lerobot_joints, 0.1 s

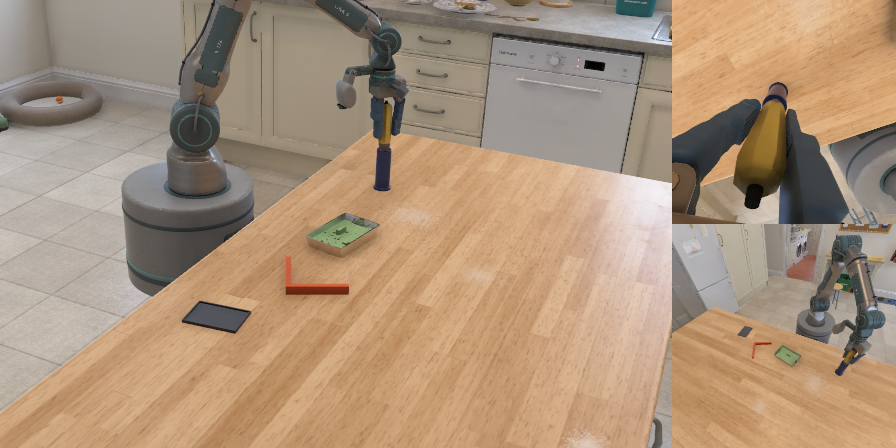R joints -33 14 109 0 56 -107, 429 259 156, 0 0 -100, -64 -77 -1, 30. Torso joints 30. Base. Camera 1199 -1686 914, -37 82 -44, 90 43 3
{"j1.pos": -33.0, "j2.pos": 14.1, "j3.pos": 109.4, "j4.pos": 0.0, "j5.pos": 56.0, "j6.pos": -107.2, "grip.pos": 34, "t1.pos": 29.6, "forward.pos": 0.0, "left.pos": 0.0, "turn_left.pos": 0.0}

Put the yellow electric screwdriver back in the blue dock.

{"j1.pos": -32.9, "j2.pos": 14.3, "j3.pos": 109.2, "j4.pos": 0.5, "j5.pos": 56.2, "j6.pos": -107.6, "grip.pos": 23, "t1.pos": 29.6, "forward.pos": 0.0, "left.pos": 0.0, "turn_left.pos": 0.0}
